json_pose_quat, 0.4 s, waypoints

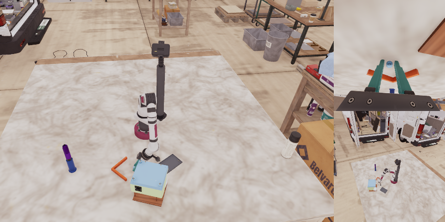R 309 161 15, 25 -44 -86, 87 50 -1, 29. Camera 1042 869 1292, -65 -43 -63, -57 82 3
{"arm": {"position": [0.309, 0.161, 0.015], "rotation": [0.224, 0.483, 0.836, -0.133], "gripper": 0.029}}

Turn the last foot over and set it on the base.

{"arm": {"position": [0.308, 0.161, 0.018], "rotation": [0.223, 0.483, 0.836, -0.133], "gripper": 0.010}}
